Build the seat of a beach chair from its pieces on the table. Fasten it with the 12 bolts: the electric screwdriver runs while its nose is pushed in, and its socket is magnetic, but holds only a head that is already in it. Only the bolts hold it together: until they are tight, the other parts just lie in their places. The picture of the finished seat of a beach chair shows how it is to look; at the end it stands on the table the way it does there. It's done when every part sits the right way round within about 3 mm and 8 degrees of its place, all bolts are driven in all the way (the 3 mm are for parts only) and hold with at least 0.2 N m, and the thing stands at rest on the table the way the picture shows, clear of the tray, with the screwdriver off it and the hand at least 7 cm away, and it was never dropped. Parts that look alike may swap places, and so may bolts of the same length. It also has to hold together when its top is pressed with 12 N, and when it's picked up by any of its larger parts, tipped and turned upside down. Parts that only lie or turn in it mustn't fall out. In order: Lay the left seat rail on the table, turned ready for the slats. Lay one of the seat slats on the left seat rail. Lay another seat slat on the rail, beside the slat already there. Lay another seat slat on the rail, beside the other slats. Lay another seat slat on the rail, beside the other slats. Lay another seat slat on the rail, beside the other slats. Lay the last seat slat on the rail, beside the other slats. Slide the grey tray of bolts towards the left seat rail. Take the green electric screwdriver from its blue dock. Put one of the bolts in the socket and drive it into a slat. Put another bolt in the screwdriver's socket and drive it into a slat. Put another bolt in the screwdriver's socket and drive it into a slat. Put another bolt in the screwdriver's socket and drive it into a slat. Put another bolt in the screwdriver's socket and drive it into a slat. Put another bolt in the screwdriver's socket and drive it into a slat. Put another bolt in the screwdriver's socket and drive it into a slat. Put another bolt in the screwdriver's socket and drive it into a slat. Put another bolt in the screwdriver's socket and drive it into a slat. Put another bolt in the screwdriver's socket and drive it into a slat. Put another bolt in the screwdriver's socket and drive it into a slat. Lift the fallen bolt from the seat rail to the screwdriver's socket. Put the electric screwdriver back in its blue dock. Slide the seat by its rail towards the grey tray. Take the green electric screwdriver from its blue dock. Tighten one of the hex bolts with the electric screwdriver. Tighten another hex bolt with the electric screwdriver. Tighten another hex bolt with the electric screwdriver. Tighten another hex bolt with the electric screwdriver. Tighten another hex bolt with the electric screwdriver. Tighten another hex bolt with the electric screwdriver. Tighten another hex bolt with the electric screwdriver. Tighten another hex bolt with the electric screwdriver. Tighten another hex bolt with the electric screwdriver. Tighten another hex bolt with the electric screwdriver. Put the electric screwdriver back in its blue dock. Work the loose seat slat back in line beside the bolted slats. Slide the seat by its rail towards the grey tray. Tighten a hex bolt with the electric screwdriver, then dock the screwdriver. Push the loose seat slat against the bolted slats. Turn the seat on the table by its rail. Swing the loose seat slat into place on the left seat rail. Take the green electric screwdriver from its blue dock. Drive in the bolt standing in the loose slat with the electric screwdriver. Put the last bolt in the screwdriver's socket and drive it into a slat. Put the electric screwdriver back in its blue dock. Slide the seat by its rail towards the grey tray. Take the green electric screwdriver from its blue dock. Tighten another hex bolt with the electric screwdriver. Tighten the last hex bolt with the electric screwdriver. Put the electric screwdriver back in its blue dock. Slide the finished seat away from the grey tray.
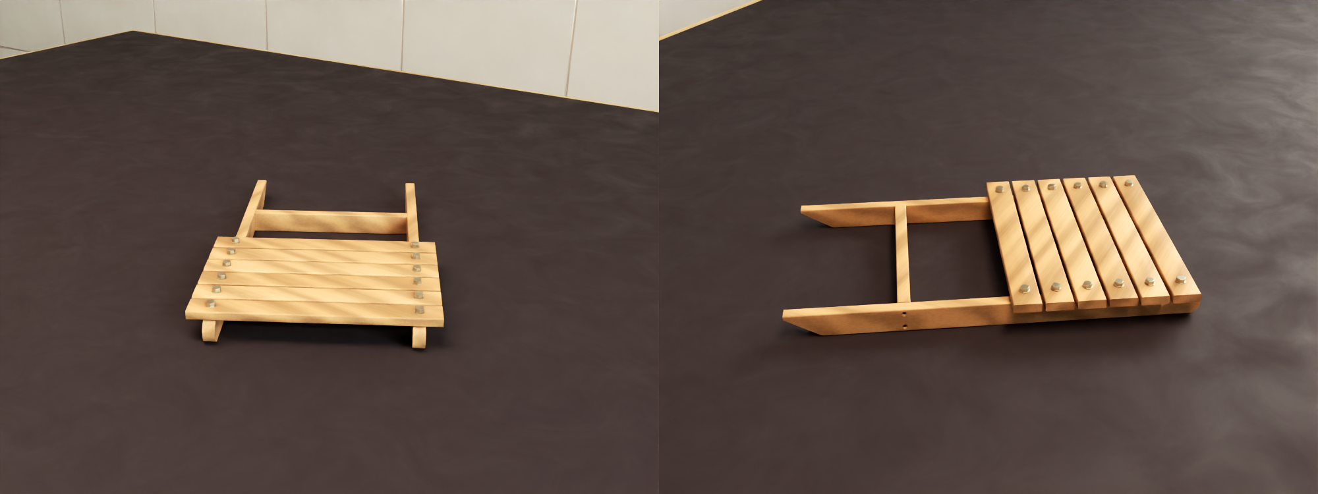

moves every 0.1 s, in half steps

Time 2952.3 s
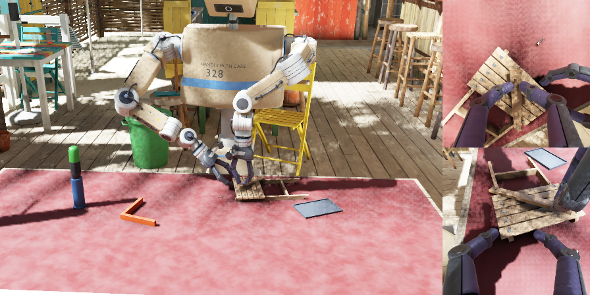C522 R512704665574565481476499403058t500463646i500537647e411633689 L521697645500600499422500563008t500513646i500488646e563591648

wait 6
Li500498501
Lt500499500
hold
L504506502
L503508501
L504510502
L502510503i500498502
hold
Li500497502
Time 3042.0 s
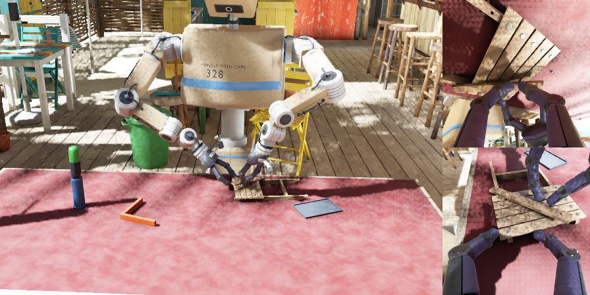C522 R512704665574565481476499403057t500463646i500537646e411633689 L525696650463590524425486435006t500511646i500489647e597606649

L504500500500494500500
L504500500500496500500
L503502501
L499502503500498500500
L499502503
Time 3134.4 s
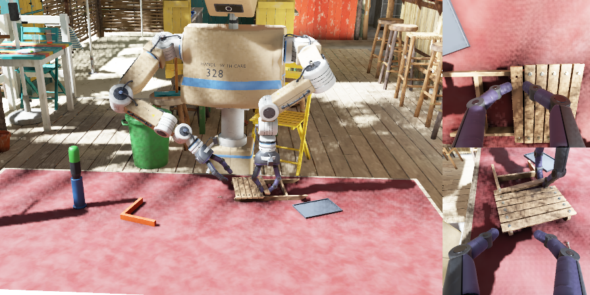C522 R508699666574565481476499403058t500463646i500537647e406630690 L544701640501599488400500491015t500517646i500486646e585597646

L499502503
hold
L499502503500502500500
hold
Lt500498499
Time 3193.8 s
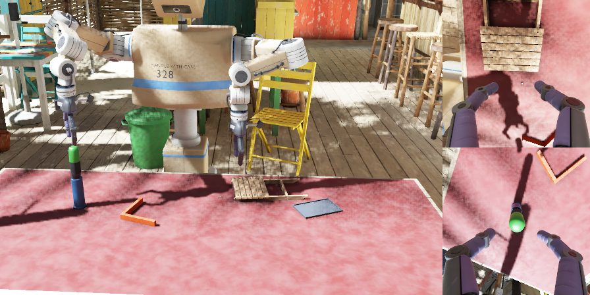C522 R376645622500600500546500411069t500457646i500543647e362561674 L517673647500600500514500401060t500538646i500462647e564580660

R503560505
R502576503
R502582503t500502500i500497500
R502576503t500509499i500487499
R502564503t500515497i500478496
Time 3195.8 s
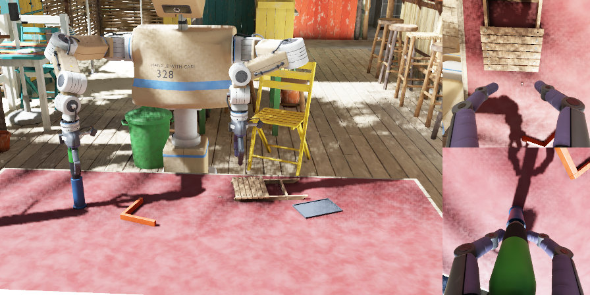C522 R376674622500600500546500411031t500475645i500522644e361579669 L518673647500600500514500401060t500538646i500462647e564580660

Rt500493503i500511504
Rt500497501i500505502
Rt500500499i500500499
Ri500497499
Rt500501499
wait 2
R502496503
hold
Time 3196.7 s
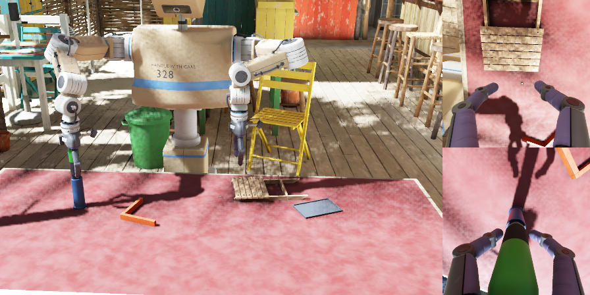C522 R376675622500600500546500411042t500470646i500529647e361579669 L517673647500600500514500401060t500538646i500462647e564580660

R500496504
hold
R500498504
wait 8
R501496502
hold
R502496503
hold
R502498503
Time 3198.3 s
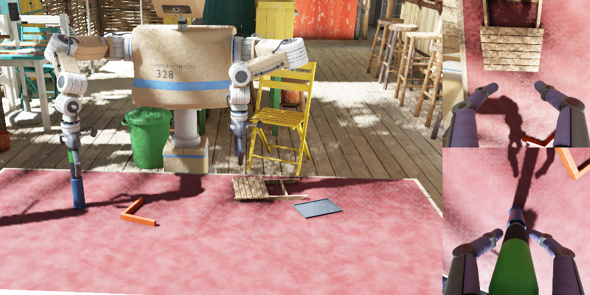C522 R376675622500600500546500411042t500470646i500529647e361579669 L517673647500600500514500401060t500538646i500462647e564580660

R500500504
hold
hold
R501498502
hold
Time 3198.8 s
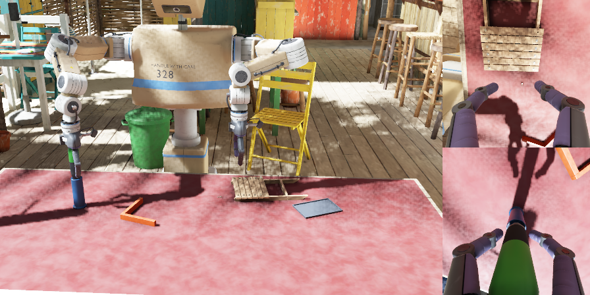C522 R376675622500600500546500411042t500470646i500529647e361579669 L517673647500600500514500401060t500538646i500462647e564580660

hold
hold
hold
Rt500501500i500497499
Rt500505499i500492498
R500500504t500511497i500484495
Rt500520494i500472490
Rt500526489i500463482
hold
Rt500526489i500463482
hold
Rt500525490
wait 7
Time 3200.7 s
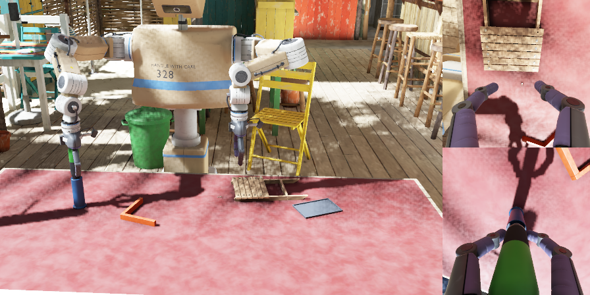C522 R376675623500600500546500411029t500477645i500522645e361580669 L517673647500600500514500401060t500538646i500462647e564580660

R499482503
R500460504
R502430503
R504410500t500525489
R504406500
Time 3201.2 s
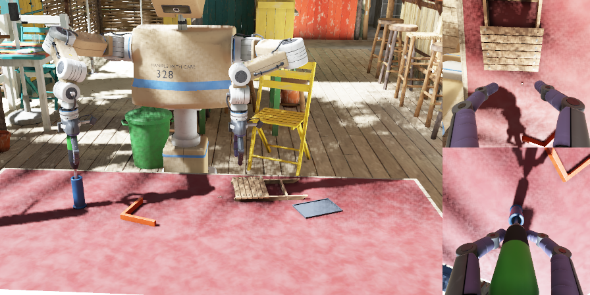C522 R376661622500600499546500411029t500477645i500522645e359573671 L517673647500600500514500401060t500538646i500462647e564580660

R504406502
R502416503
R502424503
R502440503
R502450503e520472502
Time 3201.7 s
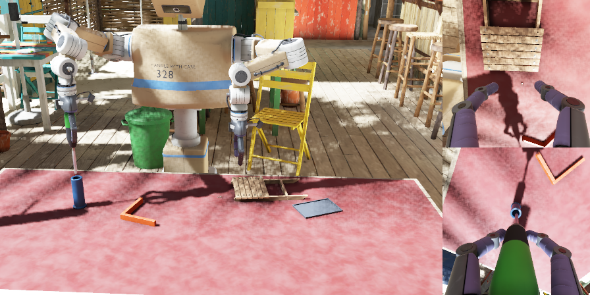C522 R377644622500600499546500411029t500477645i500522645e361562674 L517673647500600500514500401060t500538646i500462647e564580660

R500470504
hold
hold
hold
hold
hold
hold
hold
hold
hold
hold
hold
hold
Ri500463481
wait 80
R500506504
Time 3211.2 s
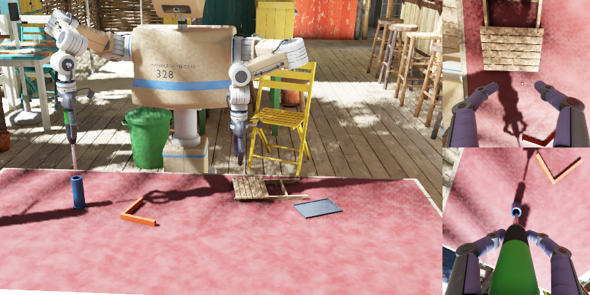C522 R376641623500600500546500411029t500477645i500522645e362560674 L517673647500600500514500401060t500538646i500462647e564580660

R502528503503502501500
R502548503504502500500
R501564502
R501570502
R499572503
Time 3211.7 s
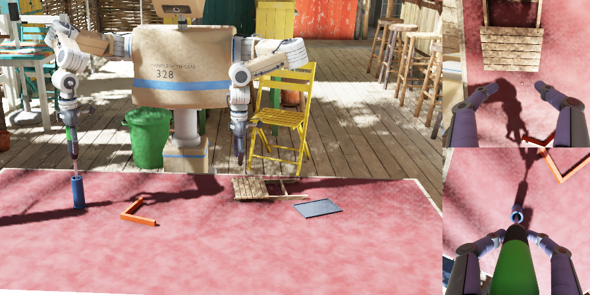C522 R377657622500600502545502411029t500477645i500522645e362568671 L517673647500600500514500401060t500538646i500462647e564580660

R500568504e502540487
R499564503
R501556502
R502544503e502542492
R500526504
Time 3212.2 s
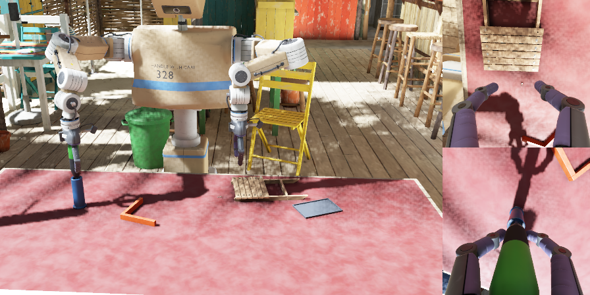C522 R376673622500600502545502411029t500477645i500522645e362578669 L517673647500600500514500401060t500538646i500462647e564580660

R500510504
hold
hold
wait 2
R499496503
R499498503
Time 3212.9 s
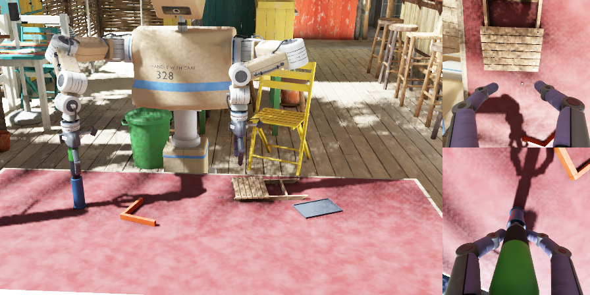C522 R376674622500600502545502411029t500477645i500522645e361580669 L517673647500600500514500401060t500538646i500462647e564580660

R500500504
R502500503
R502500503
R501500502
R499500503
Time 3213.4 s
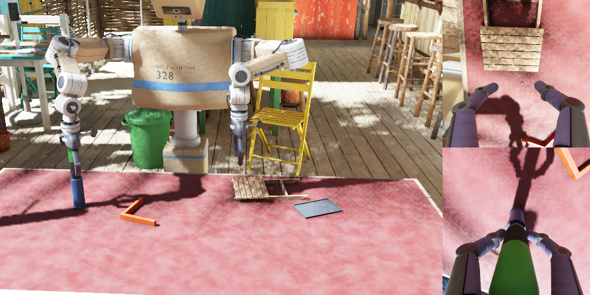C522 R376675622500600502545502411029t500477645i500522645e362581668 L517673647500600500514500401060t500538646i500462647e564580660

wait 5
R499498503
R499500503
hold
hold
hold
hold
R499500503t500523491i500466484
Rt500511497i500484495
Rt500499500i500500501
Rt500497500i500502500
Rt500496500i500504500
R500502504t500495500i500507500
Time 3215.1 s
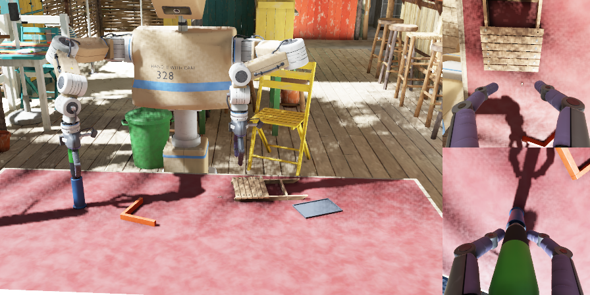C522 R376675622500600502545502411035t500473645i500524646e362581668 L517673647500600500514500401060t500538646i500462647e564580660

Rt500494500i500508500
Rt500497501i500505501
R500500504
R500498504
R499496503496498500500
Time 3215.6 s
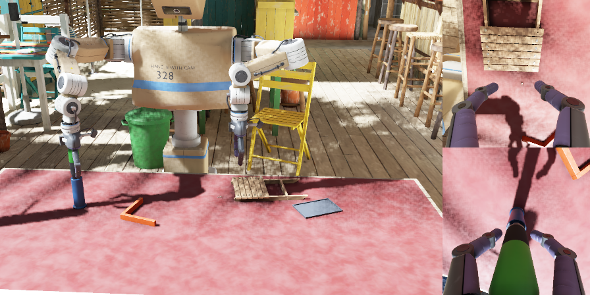C522 R376675622499600501545502411046t500469646i500531647e361581668 L517673647500600500514500401060t500538646i500462647e564580660

R499494503
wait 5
R500498504i500499500
hold
R500498504t500501500i500498500
Ri500499500
R500496504t500502500i500499500
R500498504t500501500i500499500
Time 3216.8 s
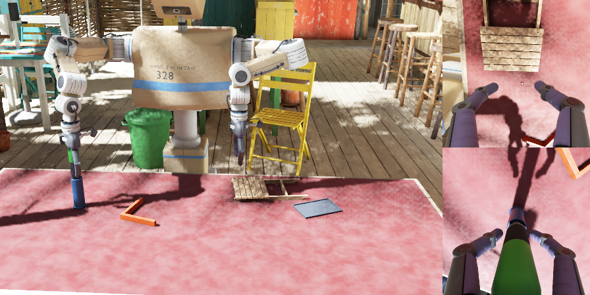C522 R376675623499600500546500411043t500470646i500530647e360581669 L517673647500600500514500401060t500538646i500462647e564580660

R502500503
R502502503
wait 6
R499498503
R499496503
hold
R501496502
hold
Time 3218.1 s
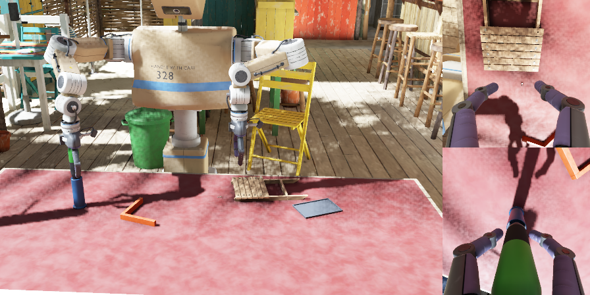C522 R376675622499600500546500411042t500470646i500529647e360581669 L517673647500600500514500401060t500538646i500462647e564580660

R501498502
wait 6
Rt500501500i500498500
R500500504i500499500
Rt500505500i500495500
R500500504t500505500i500495500
Rt500505500i500495500
Rt500505500i500495500
Rt500506498i500491497
Rt500516494i500476491
Rt500526488i500463481
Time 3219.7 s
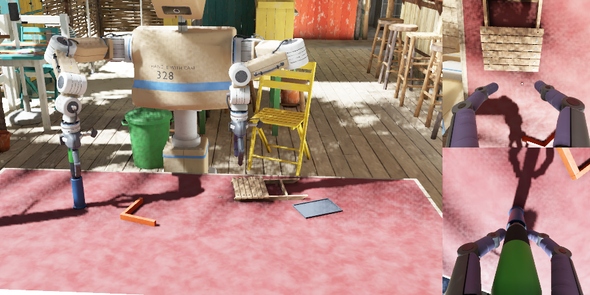C522 R376675622499600500546500411030t500477646i500523646e360581669 L517673647500600500514500401060t500538646i500462647e564580660

Rt500527487i500461479
Rt500528487i500460479
hold
Rt500527488
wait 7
R501494502
R499474503
R499448503
R500422504
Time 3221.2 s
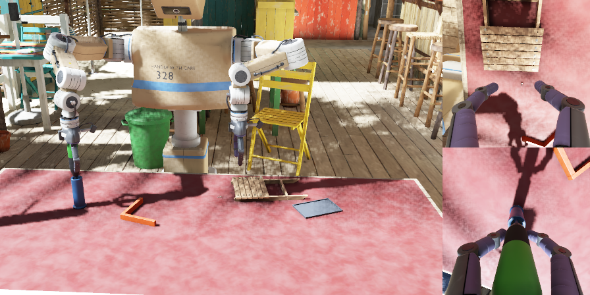C522 R376669622499600500546500411029t500478645i500523646e359579670 L517673647500600500514500401060t500538646i500462647e564580660

R499408503
R501408502
R500412500
R501418502e522454506
R502430503
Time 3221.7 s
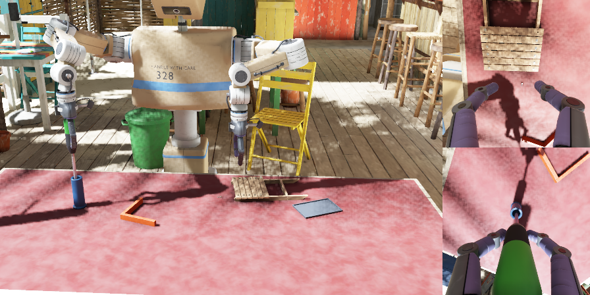C522 R375647622500600499546500411029t500478645i500523646e360566673 L517673647500600500514500401060t500538646i500462647e564580660

R502444503e525460504
R504458502
R504474502
hold
hold
hold
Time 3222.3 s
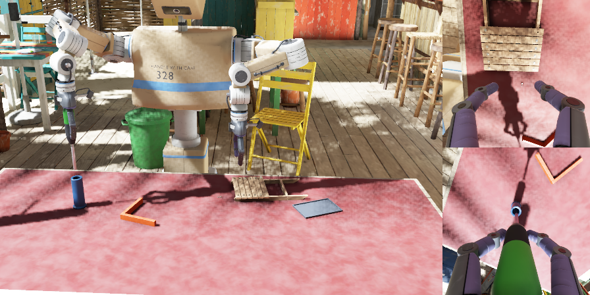C522 R376641622499600500546500411029t500478645i500523646e363560674 L517673647500600500514500401060t500538646i500462647e564580660

R500496504
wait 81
Lt500501500i500499500
Lt500508502i500491502
Lt500518503i500479503
Lt500529501i500472501
Lt500529498i500472498
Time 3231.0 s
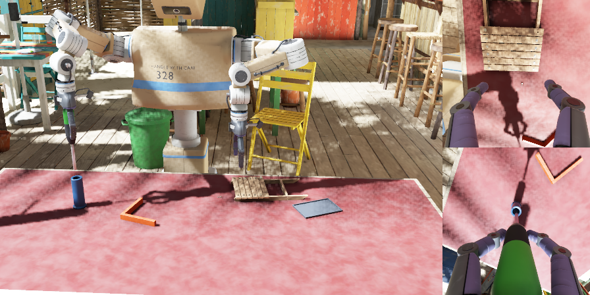C522 R376641622499600500546500411029t500478645i500523646e363560674 L517673647500600500514500401106t500562649i500440649e564580660

Lt500518497
Lt500508498
Lt500502499
hold
hold
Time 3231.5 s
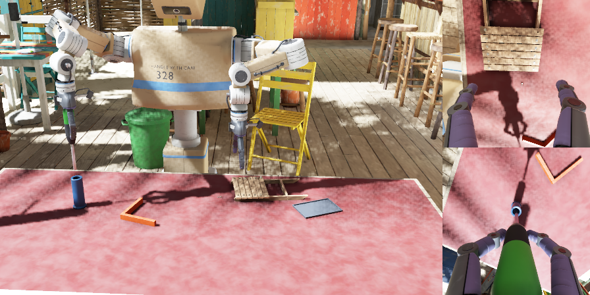C522 R376641622499600500546500411029t500478645i500523646e363560674 L517673647500600500514500401126t500575646i500426647e564580660

R504496507 Lt500494500i500506500
R519496521500494500500 Lt500488500i500512500
R539496540500486500500 Lt500489500
R562496559500476500500 Lt500491499i500510499
R577496569500466500500e497484511 Lt500493499i500510499
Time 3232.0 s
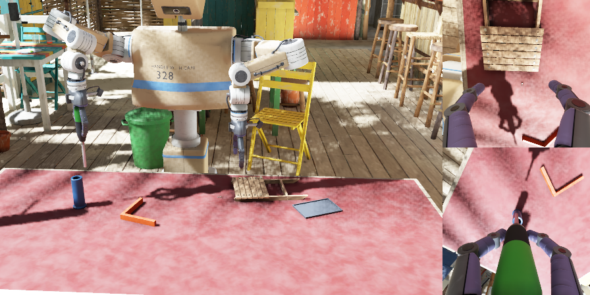C522 R385641630499600499556500417029t500478645i500523646e360559677 L517673647500600500514500401104t500561646i500440647e564580660

R587496574500456500500e512472509 Lt500494500i500511500
R590496580502450499500 Lt500494500i500512500
R588498581502448499500e527478498 Lt500493500i500513497
R585500578502446499500 Lt500493500i500512494
R585500578502446499500 Lt500492500i500513487
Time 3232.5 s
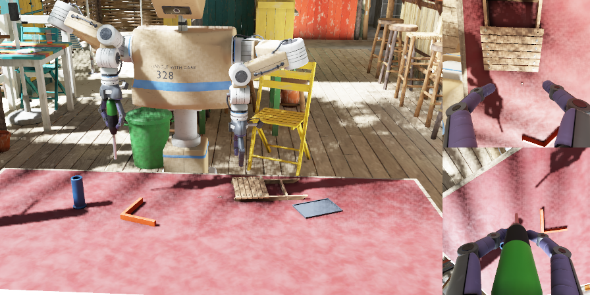C522 R408642650499600498587500451029t500478645i500523646e364553678 L517673647500600500514500401075t500551646i500460643e564580660

R584498576502448499500 Lt500492499i500512486
R585498575503450501500 Lt500492496i500511490
R583496572503454501500 Lt500492492i500510495
R572496565502464499500 Lt500491489i500510499
R559496554502472499500 Lt500488488i500512500
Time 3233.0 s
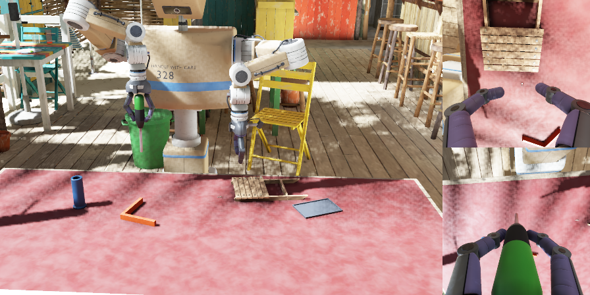C522 R428642667499600498599501488028t500478645i500523646e378550675 L518673647500600500514500401044t500537637i500476631e564580660

R541498543502482499500 Lt500490491i500511500
R528498532502490499500 Lt500492495i500505500
R513496518 Lt500494499i500504500
R502496508 Lt500495500
Lt500492500i500502500
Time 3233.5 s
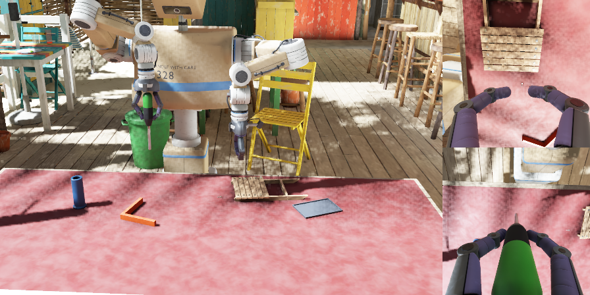C522 R433642672499600499600501494028t500478645i500522646e384549674 L518673647500600500514500401023t500525630i500485631e564580660

hold
R499496503 Lt500495500
Lt500496500 B500502501
Lt500496500 B501510505
Lt500499500 B501520510
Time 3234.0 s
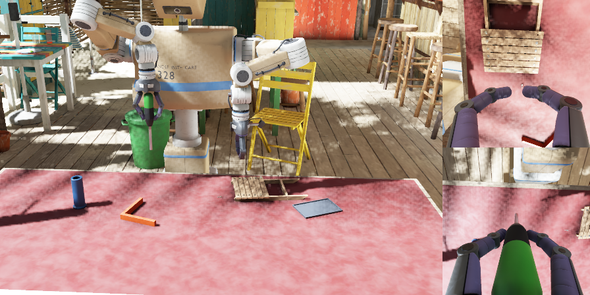C522 R435642672500600499600500495028t500478645i500522646e386549673 L520673647501600500515500401014t500517630i500486631e566580660

Lt500499499i500504498 B502531515
Lt500497498i500508496 B503541519
Lt500495497i500510495 B503550523
Lt500499501i500497502 B503559527
Li500494503 B503564530
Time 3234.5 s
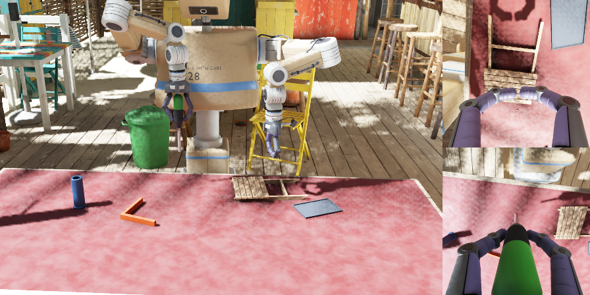C522 R466642667500600499600501503028t500478645i500522646e414549665 L552673649500600500523500403006t500514629i500491628e594580666

B503568533
B503571534
B503571534
B503569533
B503565531
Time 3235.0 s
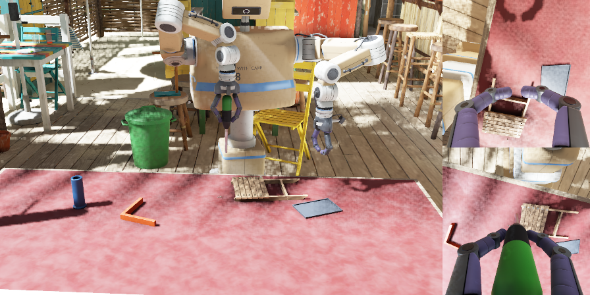C522 R511642666499600499599501515028t500478645i500522646e458549657 L599673658500600500535500406012t500515630i500486630e637580679

B503559528
B503553525
B502545521
B502535516
B502523511
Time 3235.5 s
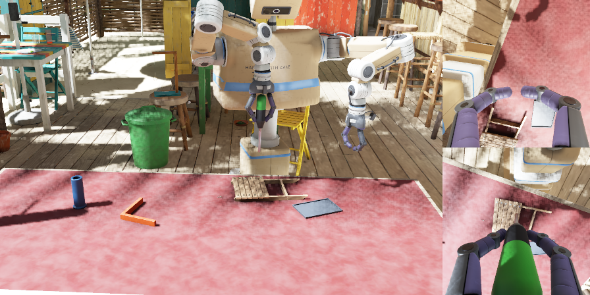C522 R540642667499600499597501523028t500478645i500522646e489549655 L628673667500600500542500409012t500515630i500486630e666580691

B501513506
hold
hold
hold
hold
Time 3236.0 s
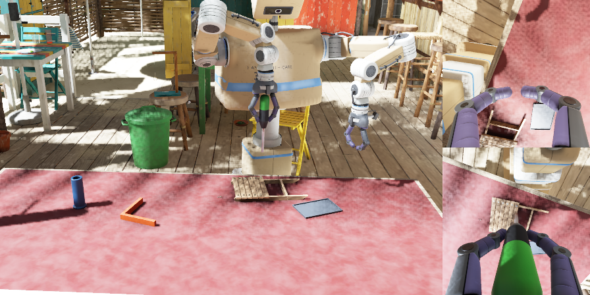C522 R541642668500600499597501523028t500478645i500522646e494549655 L629673668500600500542500409012t500515630i500486630e670580693

hold
hold
hold
hold
hold
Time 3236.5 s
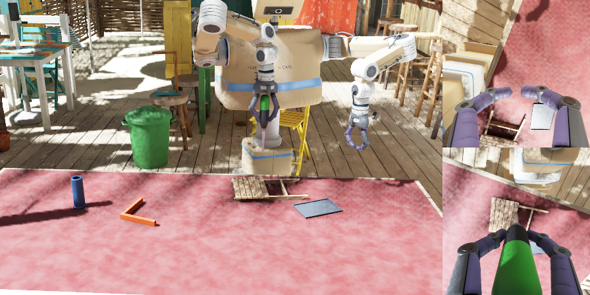C522 R541642668500600499597501523028t500478645i500522646e494549655 L629673668500600500542500409012t500515630i500486630e670580693

hold
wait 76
R498506504 L490500499499492503500
R498526504 L475502496501480509500
R496546505 L458506492500464516500
R494558506 L447510489502448524500
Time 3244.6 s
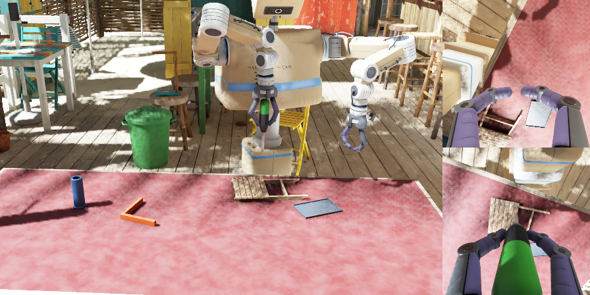C522 R541648668499600499597501523028t500478645i500522646e496553653 L625674666494600500554503416012t500515630i500486630e670582693

R494558506499498498500 L445510488505436529500
R494552506 L446508490511432531500
R494542506 L450508490514430531500
R497530506 L453508490516432532500
R500518504 L454508492522432534500
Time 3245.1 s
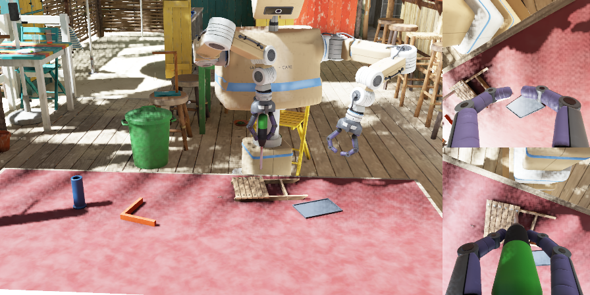C522 R540661669500600499597500524028t500478645i500522646e500563649 L611677663468595499588529462012t500515630i500486630e673592696

L456508491524434534500e512540516
L457508490528436532500
R497496502 L457508493532436535500
L457508493536438535500
L458506492538442534500
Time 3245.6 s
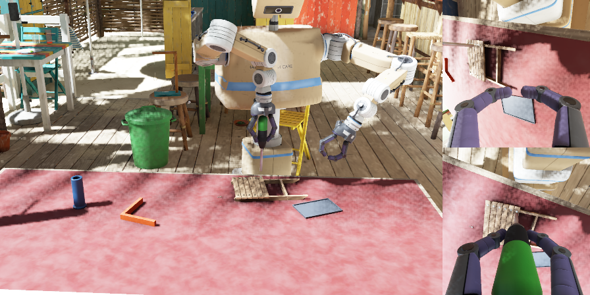C522 R540663669500600499597500524028t500478645i500522646e501564648 L599679660443582497579556526012t500515630i500486630e675604700

L458508492541446534500
L458510492543448535500
L457510493548450535500
L454512492551452535500
L453514490552456534500
